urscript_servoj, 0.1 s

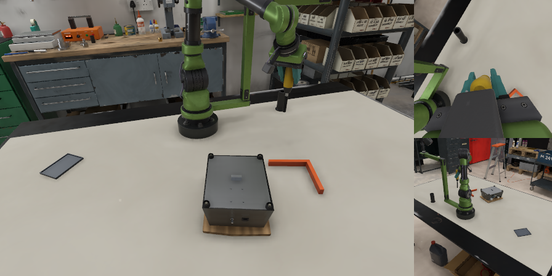R joints -7 -2 31 115 12 84 -128, 170 290 245, -34 43 -84, 78 63 0, 34. Camera 825 -128 505, -82 16 -56, 22 97 -4
servoj([-0.1272, -0.0345, 0.5431, 2.0130, 0.2038, 1.4656, -2.2385])
rq_move(162)

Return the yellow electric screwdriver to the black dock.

servoj([-0.2011, 0.0116, 0.6100, 1.9714, 0.1895, 1.4768, -2.2514])
rq_move(255)
